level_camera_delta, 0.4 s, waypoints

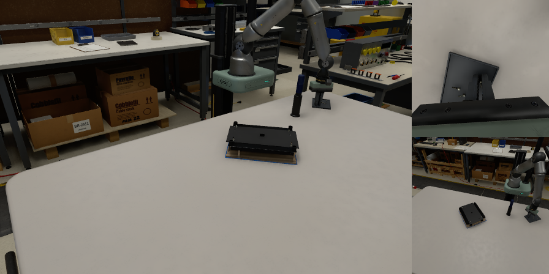R 618 560 1504, 0 100 0, -100 0 -7, 6. Base. Camera 576, 0 46 89, 100 -1 0

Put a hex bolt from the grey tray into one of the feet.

R499449500500498500494 B500501500
